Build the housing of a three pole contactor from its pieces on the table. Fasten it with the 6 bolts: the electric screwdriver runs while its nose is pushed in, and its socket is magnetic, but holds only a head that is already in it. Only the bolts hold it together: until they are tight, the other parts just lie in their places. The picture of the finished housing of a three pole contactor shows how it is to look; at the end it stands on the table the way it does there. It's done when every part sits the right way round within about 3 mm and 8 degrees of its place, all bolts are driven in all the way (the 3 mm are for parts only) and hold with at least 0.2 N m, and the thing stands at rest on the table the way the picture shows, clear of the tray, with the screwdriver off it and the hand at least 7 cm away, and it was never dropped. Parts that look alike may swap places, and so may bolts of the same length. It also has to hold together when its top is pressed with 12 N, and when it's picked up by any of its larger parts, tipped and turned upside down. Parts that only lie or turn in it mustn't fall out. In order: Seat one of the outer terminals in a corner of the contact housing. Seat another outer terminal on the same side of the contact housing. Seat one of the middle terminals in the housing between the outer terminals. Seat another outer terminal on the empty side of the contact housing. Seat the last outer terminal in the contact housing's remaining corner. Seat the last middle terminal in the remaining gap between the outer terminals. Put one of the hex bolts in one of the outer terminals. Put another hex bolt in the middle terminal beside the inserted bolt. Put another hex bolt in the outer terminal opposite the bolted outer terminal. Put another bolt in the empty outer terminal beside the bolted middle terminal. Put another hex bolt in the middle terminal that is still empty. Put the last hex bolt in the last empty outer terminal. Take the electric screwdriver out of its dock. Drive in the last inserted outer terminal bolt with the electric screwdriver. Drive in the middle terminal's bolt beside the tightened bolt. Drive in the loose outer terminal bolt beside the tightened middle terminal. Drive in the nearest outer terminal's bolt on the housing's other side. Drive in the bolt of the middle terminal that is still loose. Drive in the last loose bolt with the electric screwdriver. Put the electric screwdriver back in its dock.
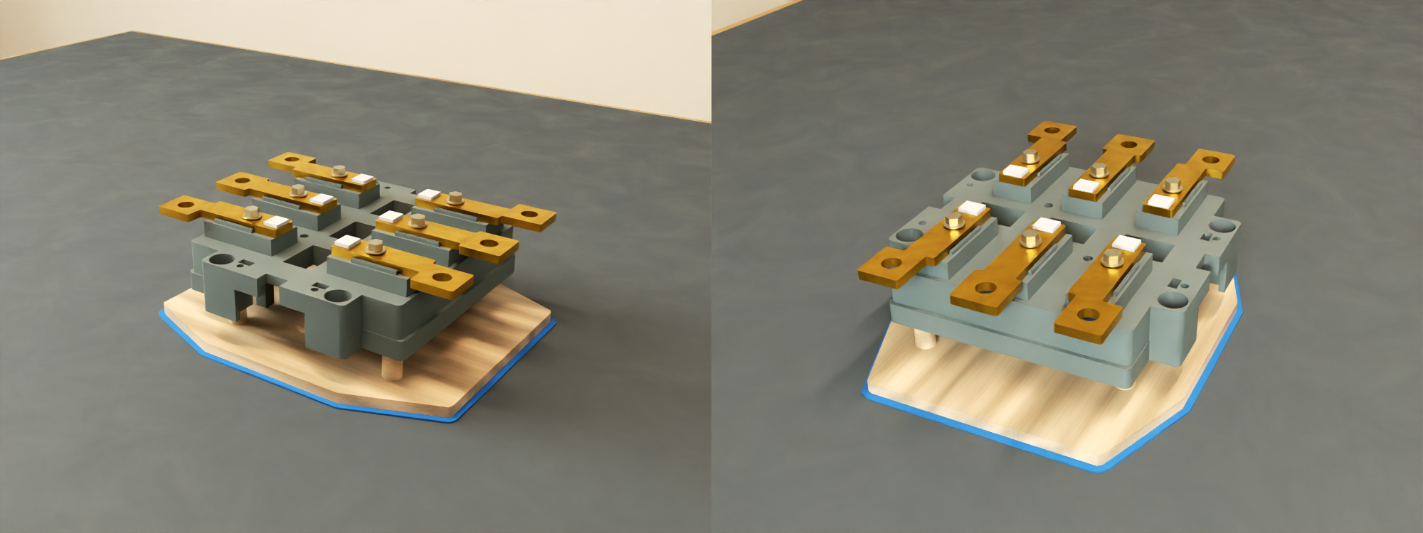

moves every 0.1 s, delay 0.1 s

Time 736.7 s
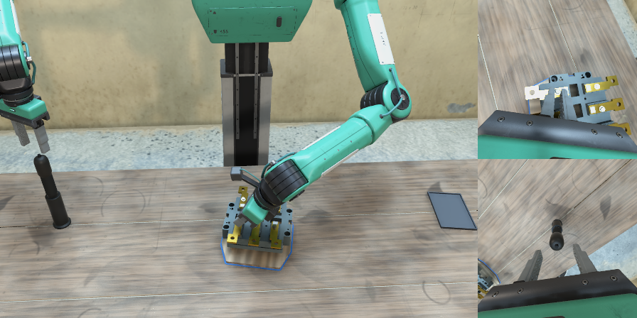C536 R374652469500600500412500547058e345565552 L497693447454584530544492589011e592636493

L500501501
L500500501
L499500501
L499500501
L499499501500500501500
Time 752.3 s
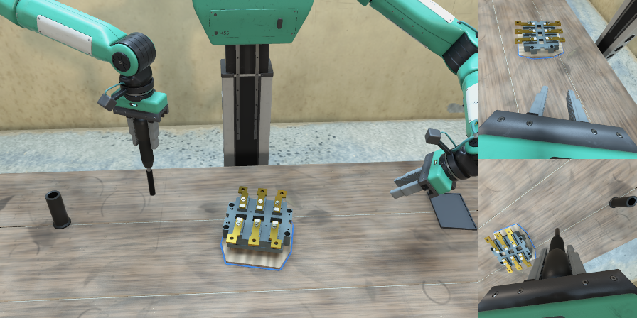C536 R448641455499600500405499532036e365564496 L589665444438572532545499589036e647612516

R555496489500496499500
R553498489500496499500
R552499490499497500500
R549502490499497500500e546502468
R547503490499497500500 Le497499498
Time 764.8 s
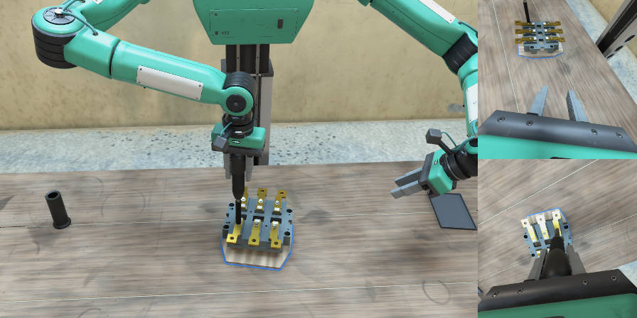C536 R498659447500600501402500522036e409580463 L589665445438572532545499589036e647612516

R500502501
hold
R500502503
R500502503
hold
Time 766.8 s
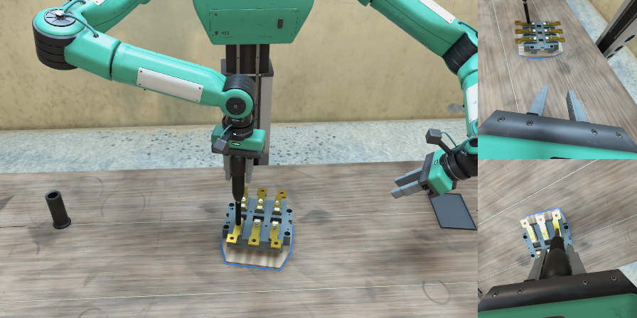C536 R498660447500600501402500522036e409580463 L589665445438572532545499589036e647612516

R500503501
hold
hold
hold
hold
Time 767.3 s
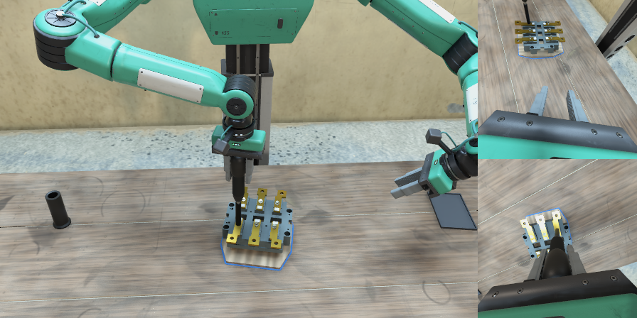C536 R498660447500600501402499522036e410581463 L589665445438572532545499589036e647612516

R499502501
hold
hold
R499502501
hold
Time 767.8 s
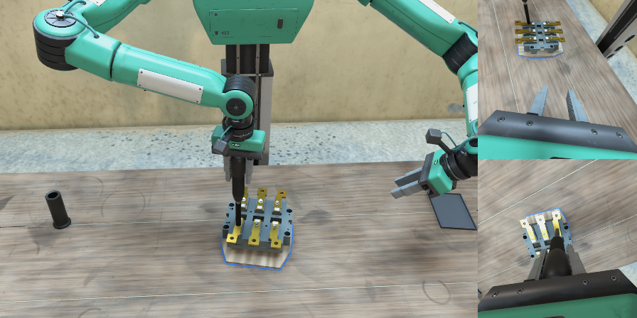C536 R498660447500600501402500522036e409581463 L589665445438572532545499589036e647612516

R500502501
hold
hold
R499502501
hold
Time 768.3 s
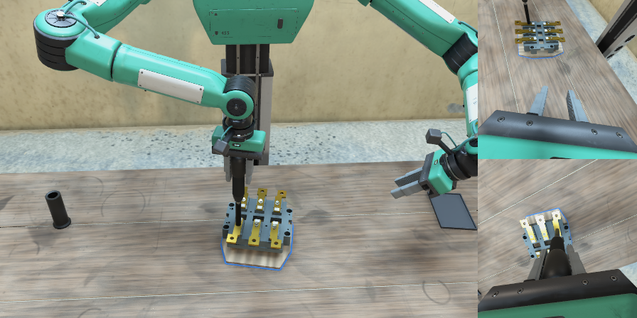C536 R498661447500600501402499522036e410581463 L589665445438572532545499589036e647612516

Re493542511
hold
hold
hold
hold
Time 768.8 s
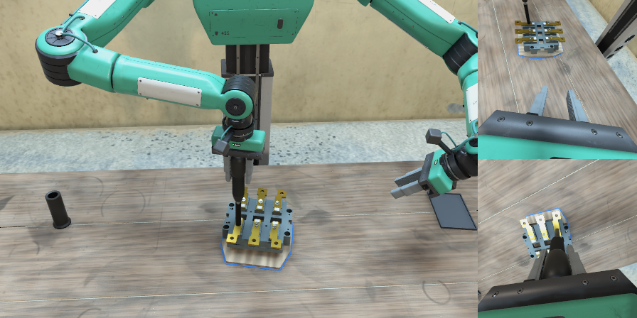C536 R498661447500600501402500521036e408591466 L589665445438572532545499589036e647612516

hold
hold
hold
hold
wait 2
R500500501
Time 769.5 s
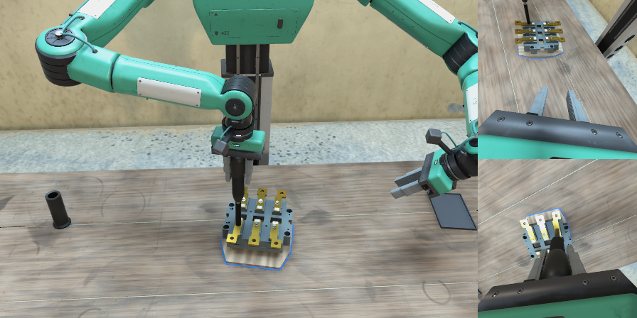C536 R498661447500600501402500522036e408591466 L589665445438572532545499589036e647612516

R500496501
R501490500500500498500
R506484500499500495500
R512480500499500492500
R516489501498500491500
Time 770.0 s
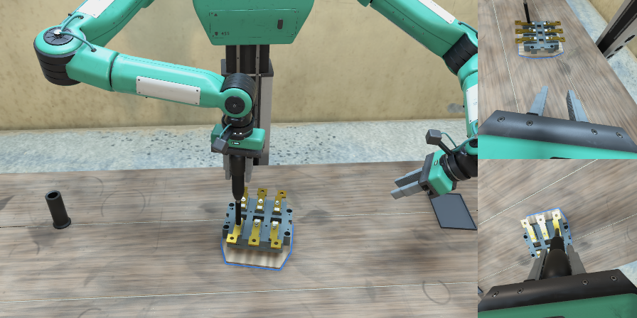C536 R498658447502600501402501522036e407590466 L589666444438572533545499589036e647612516

R513499501498500493500
R507501501499500496500
R501499501500500498500
hold
hold
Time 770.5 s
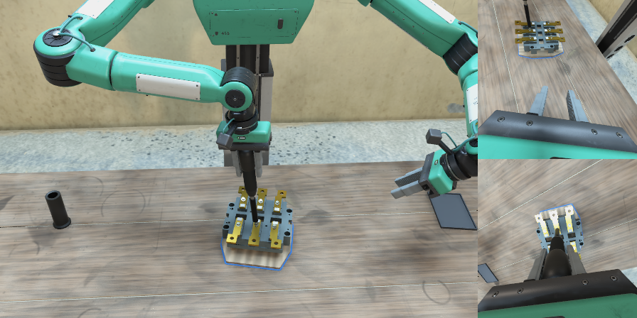C536 R504656447512599499403512522036e407591467 L589666444438572532545499589036e647612516

hold
hold
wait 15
R499500501
R499503500
R499505500
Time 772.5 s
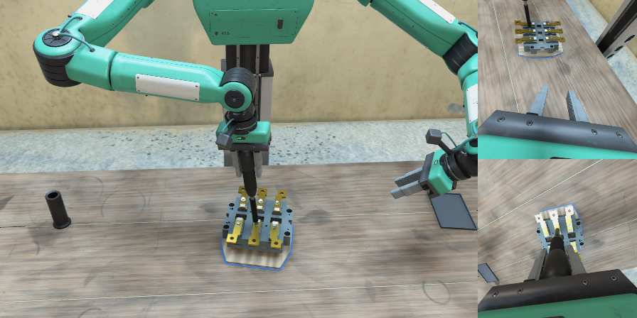C536 R504656447512599499403512522036e407591467 L589665444438572532545499589036e647612516

R499503500
R499501501
hold
R499501501
R500500500
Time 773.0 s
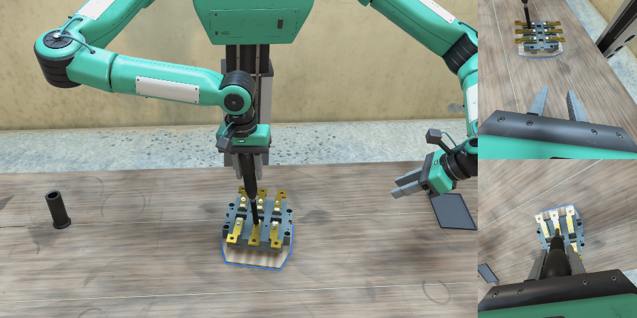C536 R504658446513599499403513522036e407592467 L589665445438572532545499589036e647612516

R501500500
R501500500
R502500501
R502500501
R503500500
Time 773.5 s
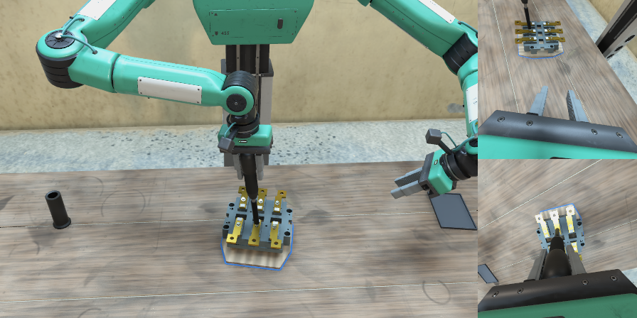C536 R505658446512599500403511522036e408592466 L589665445438572532545499589036e647612516

R504499499499500500500
R506499499499500502500
R508499499499500504500
R509499499500500505500
R509499499500500505500
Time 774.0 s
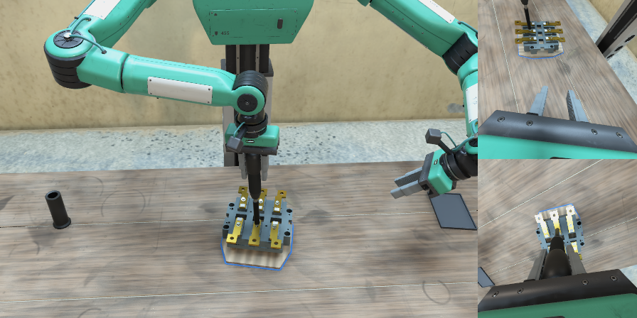C536 R507657446506600501403506522036e413591464 L589665445438572532545499589036e647612516

R508500499499500504500
R505500500
hold
hold
hold
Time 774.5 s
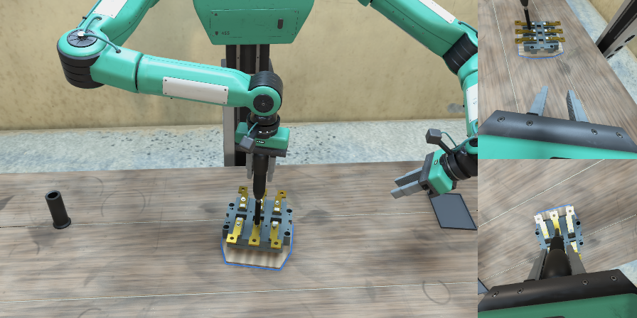C536 R510657445498600502402498522036e420590462 L589665445438572532545499589036e647612516

R501500500499500498500e499509503
hold
hold
hold
hold
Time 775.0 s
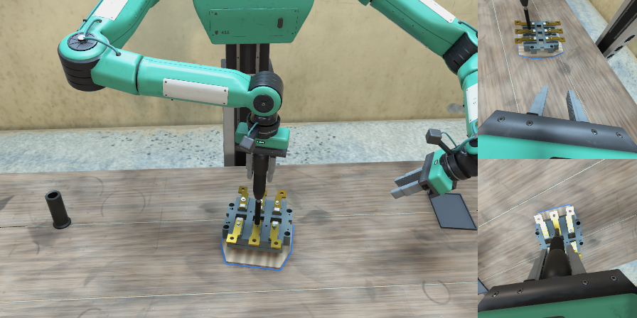C536 R510657445498600502402498522036e420592462 L589665445438572532545499589036e647612516

hold
hold
hold
hold
hold
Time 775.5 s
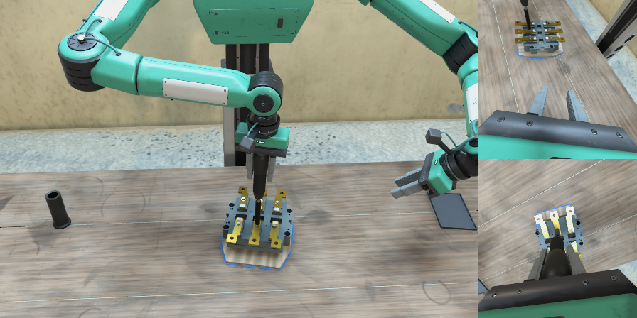C536 R510657445498600502402498522036e420592462 L589665445438572532545499589036e647612516

R500500500
R497501500
R496502500
R496502500
hold
R498502500
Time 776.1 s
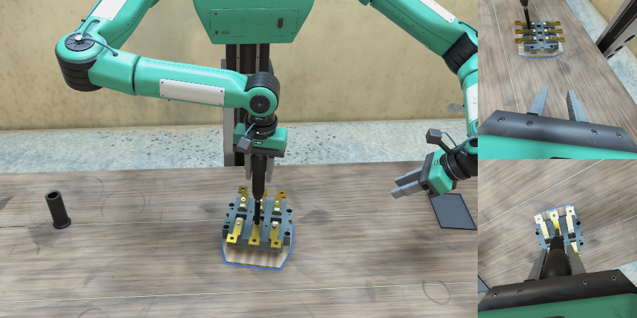C536 R509658445500600502402500522036e418592463 L589665445438572532545499589036e647612516

hold
R498503500
hold
hold
hold
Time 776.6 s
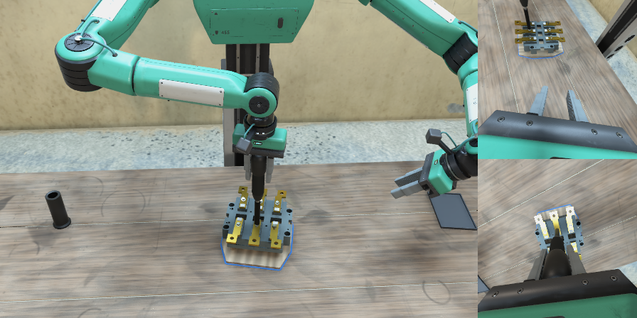C536 R509658445500600502402500521035e418592463 L589665445438572532545499589036e647612516

R498503500
R499502500
R499501500
R500502501
R500502502
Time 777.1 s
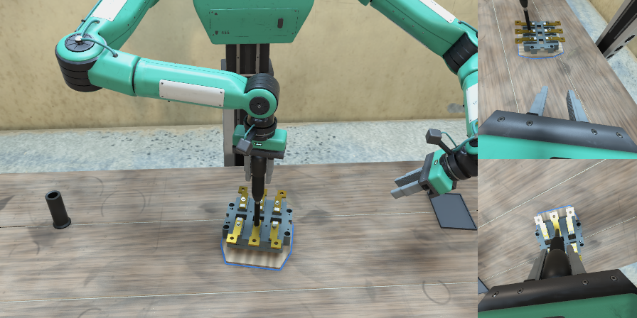C536 R509658445500600501402499521035e419593463 L589665444438572532545499589036e647612516

R499502502
R499502503
hold
R498502502
hold
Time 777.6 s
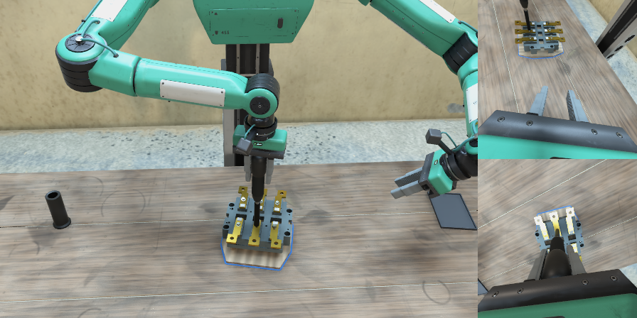C536 R509659445499600500402499522035e419593463 L589665444438572532545499589036e647612516

R498503501
hold
R499502501
R499502501
hold
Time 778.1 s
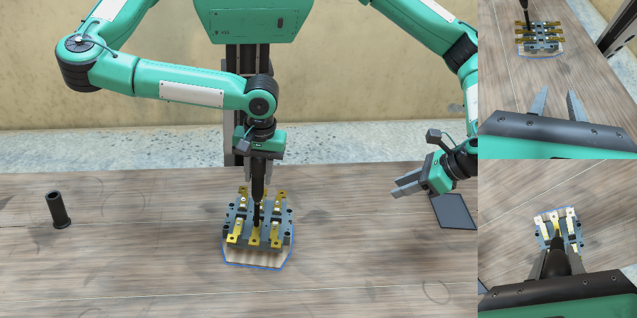C536 R509659445500600501402500522035e418593463 L589665445438572532545499589036e647612516

R499503501
hold
hold
hold
hold
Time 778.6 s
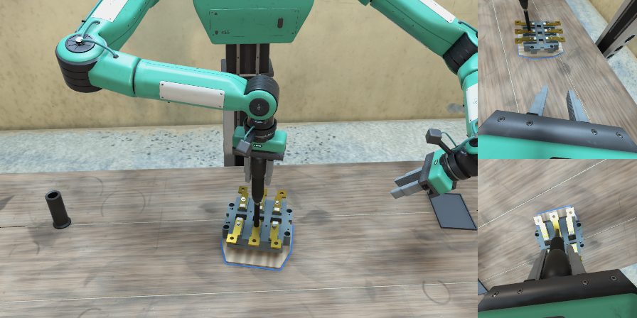C536 R509660445500600501402500522035e418593463 L589665445438572532545499589036e647612516

R499503502
hold
hold
R499502501
hold
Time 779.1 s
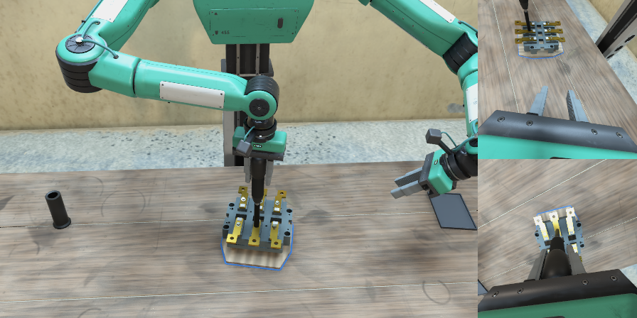C536 R509660445500600500402500522035e418593463 L589665445438572532545499589036e647612516

R499503501
hold
hold
hold
R499503501
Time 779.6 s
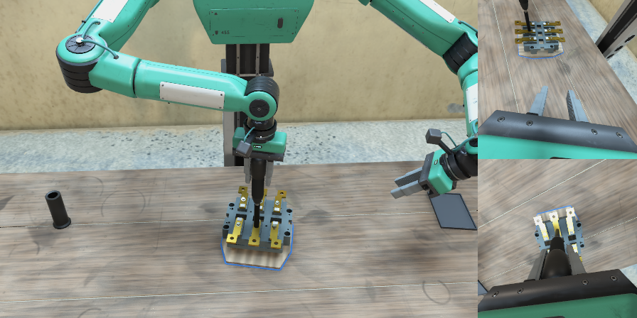C536 R509660445500600501402500522035e419593463 L589665445438572532545499589036e647612516

hold
hold
hold
R499504501
R499503501
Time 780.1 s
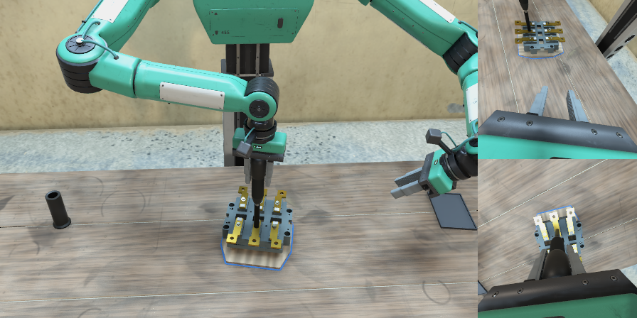C536 R509660445500600501402500520035e419593463 L589665445438572532545499589036e647612516

hold
hold
hold
hold
hold
hold
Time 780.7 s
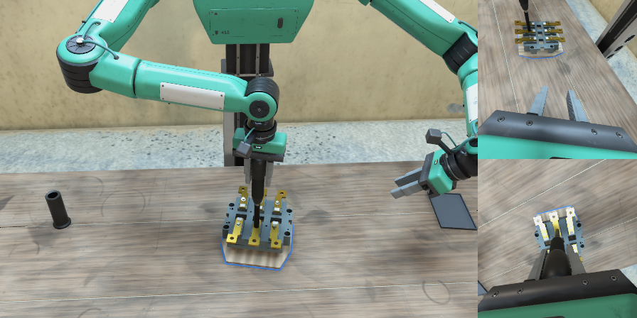C536 R509661445500600501402499521035e419594463 L589665445438572532545499589036e647612516

hold
hold
hold
hold
hold
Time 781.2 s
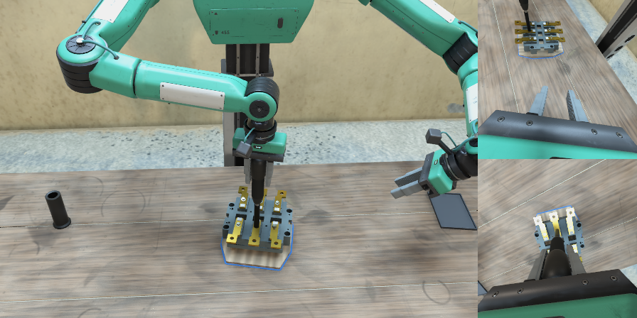C536 R509661445500600501402499522035e419594463 L589665445438572532545499589036e647612516

hold
hold
R499501501
R499497501
R501491501500500498500
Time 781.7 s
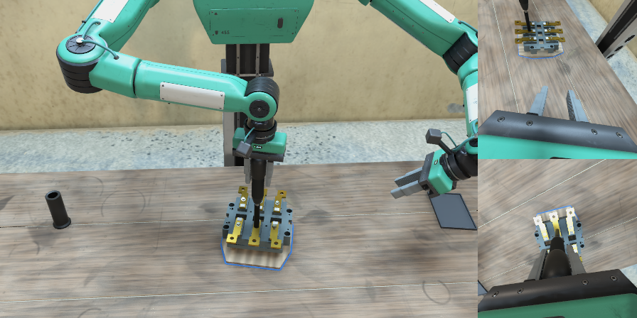C536 R509660445500600501402499522035e419593463 L589665445438572532545499589036e647612516

R507485500499500495500
R513480499498500492500
R517486499497500489500
R512497500498500492500
R506501500
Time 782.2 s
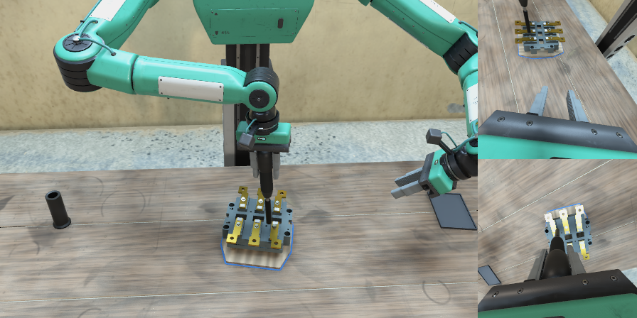C536 R514655444510600498403510521035e418593463 L589665445438572532545499589036e647612516

hold
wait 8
R499498501
hold
hold
hold
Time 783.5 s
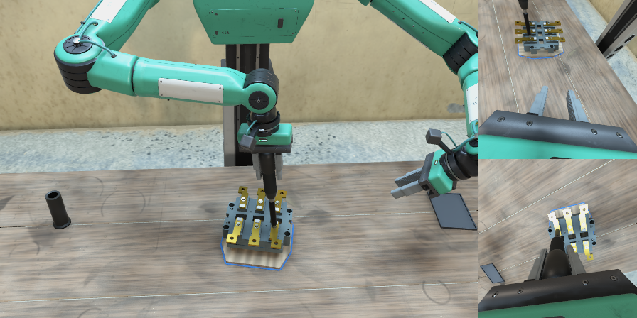C536 R515656444512599498403512521035e418594463 L589665444438572532545499589036e647612516

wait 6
R499499501
R499502501
R498505502
R498504502
R498501501
R499501500
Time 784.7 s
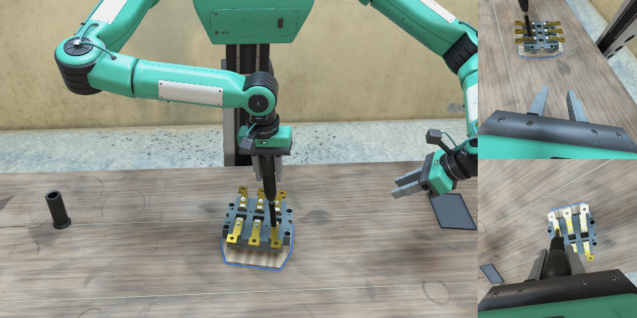C536 R515657444512599498403512521035e418595464 L589665444438572532545499589036e647612516

hold
R501500500
hold
R502500500
R501500500
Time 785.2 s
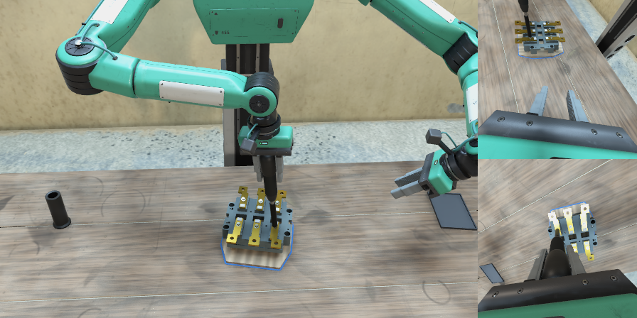C536 R516658444512599499403512521035e418595464 L589666445438572532545499589036e647612516

R502499500
R502499500
R504500500499500500500
R505499500499500501500
R508499499499500503500
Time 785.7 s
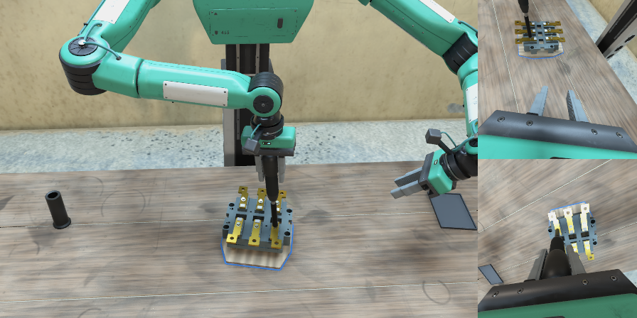C536 R517657444510600499403510521035e420594463 L589665445438572532545499589036e647612516

R509499499500501505500
R509499499500501506500
R508500499500500505500
R505500500
hold
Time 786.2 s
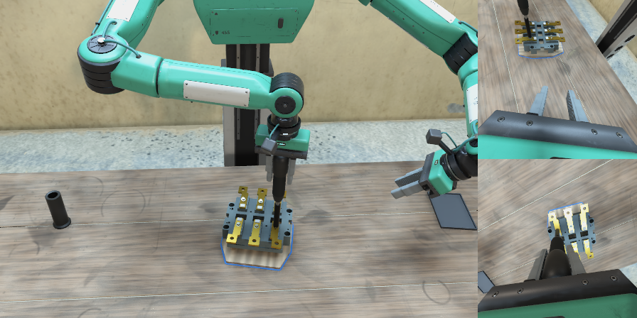C536 R521657443499600501402499522035e430592460 L589666444438572532545499589036e647612516

hold
hold
hold
hold
hold
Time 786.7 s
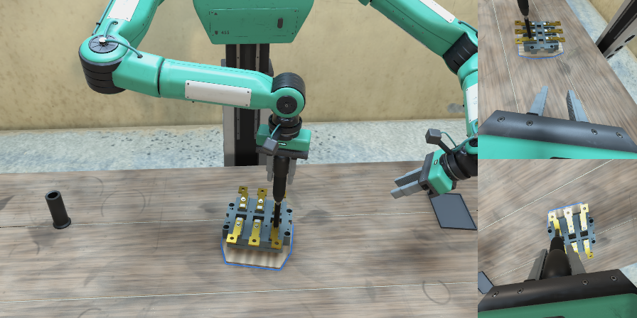C536 R521657443499600501402499522035e431592460 L589665444438572532545499589036e647612516

hold
hold
hold
hold
hold
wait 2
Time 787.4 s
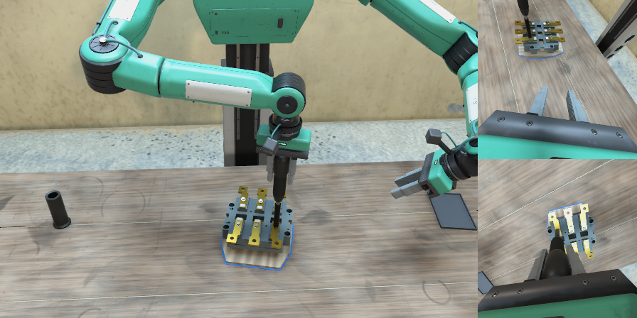C536 R521657443499600501402498522035e431592460 L589665445438572532545499589036e647612516

hold
R498501501
R495501501
R495502501
hold
R498502501
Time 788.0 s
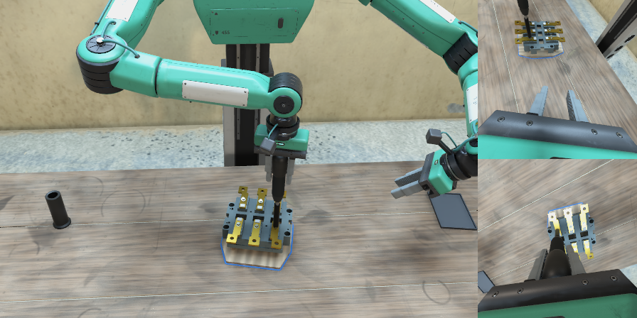C536 R520658443500600500402500522035e429593461 L589665445438572532545499589036e647612516

hold
R499502501
hold
R499502501
R499502501
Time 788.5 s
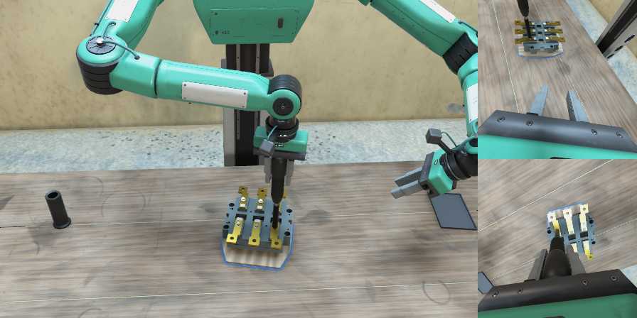C536 R520659443500600500402500522035e429593461 L589665445438572532545499589036e647612516

R499502500
R499502499
R499503500
R500503500
R500502501
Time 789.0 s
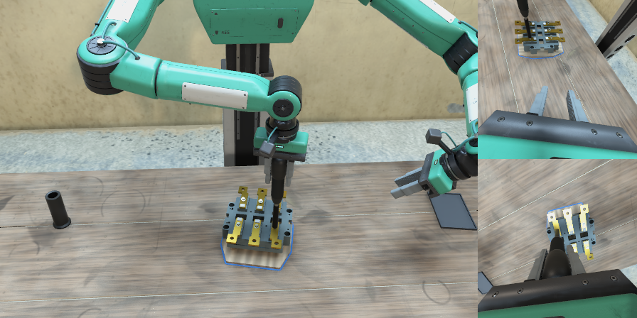C536 R520659443500600501402500522035e430593461 L589665445438572532545499589036e647612516

R500502502
hold
R499503502
R498502502
R497502501
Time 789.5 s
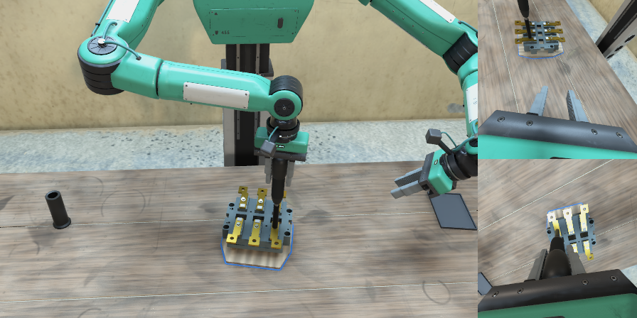C536 R520659443499600500402499522035e430593461 L589665445438572532545499589036e647612516

R498502500
R498503500
R499503500
hold
R500502501
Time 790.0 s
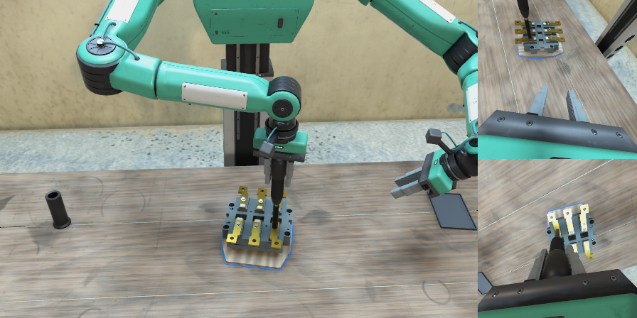C536 R520659443500600500402500522035e429593461 L589665445438572532545499589036e647612516

hold
R499503501
hold
hold
hold
